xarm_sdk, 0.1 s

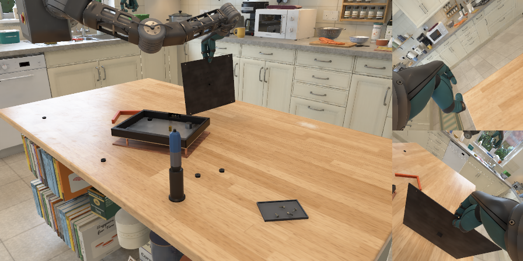R 600 -350 262, 0 -1 -100, -15 99 -1, 0, tips 17 43 123, 22 55 125, 4 55 125, -13 53 123. L 509 331 444, 0 0 -100, -99 -17 0, 16, tips 17 -25 107, 17 -68 107, 6 -43 74, -10 -41 66. Base. Camera -241 -1556 521, 50 78 -38, 84 -54 -1
right.set_servo_cartesian([600.2, -350.0, 261.9, -179.7, 0.2, -171.1])
right.set_gripper_position(0)
right.move_thumb(16.5, 43.0, 122.7)
right.move_index(21.5, 54.6, 124.8)
right.move_middle(4.4, 54.9, 125.4)
right.move_ring(-12.6, 53.3, 123.1)
left.set_servo_cartesian([509.4, 331.0, 444.1, -180.0, 0.1, -80.2])
left.set_gripper_position(138)
left.move_thumb(17.2, -25.2, 106.5)
left.move_index(17.1, -68.5, 107.4)
left.move_middle(6.3, -43.2, 74.4)
left.move_ring(-9.6, -40.7, 66.2)
base.move(0.0, 0.0, 0.0)

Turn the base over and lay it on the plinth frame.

right.set_servo_cartesian([600.2, -350.4, 262.4, -179.7, 0.2, -171.1])
right.move_thumb(15.5, 58.0, 116.8)
right.move_index(20.2, 41.8, 119.0)
right.move_middle(4.5, 53.3, 124.6)
right.move_ring(-12.7, 51.1, 122.1)
left.set_servo_cartesian([509.5, 330.7, 444.1, -180.0, 0.1, -80.2])
left.set_gripper_position(139)
left.move_thumb(17.3, -25.2, 106.6)
left.move_index(16.7, -68.5, 107.4)
left.move_middle(6.3, -43.3, 73.8)
left.move_ring(-9.6, -40.7, 66.3)
